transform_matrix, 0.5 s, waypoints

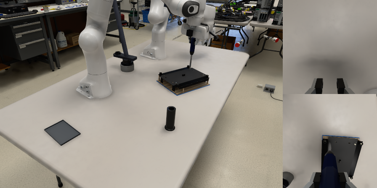R 425 142 995, 0 0 -100, 92 -40 0, 29. L 401 501 891, 0 1 -100, -34 -94 -1, 24. Camera 842 -1113 1375, -47 72 -51, 84 54 -1
right matrix: 0.402 0.916 -0.001 0.425 0.916 -0.402 -0.001 0.142 -0.001 -0.001 -1.000 0.995; gripper: 0.029
left matrix: 0.940 -0.340 0.004 0.401 -0.340 -0.940 0.006 0.501 0.001 -0.007 -1.000 0.891; gripper: 0.024

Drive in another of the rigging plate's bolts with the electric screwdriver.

right matrix: 0.402 0.916 -0.001 0.425 0.916 -0.402 0.001 0.141 0.001 -0.002 -1.000 0.993; gripper: 0.000
left matrix: 0.940 -0.340 0.004 0.401 -0.340 -0.940 0.006 0.501 0.002 -0.007 -1.000 0.891
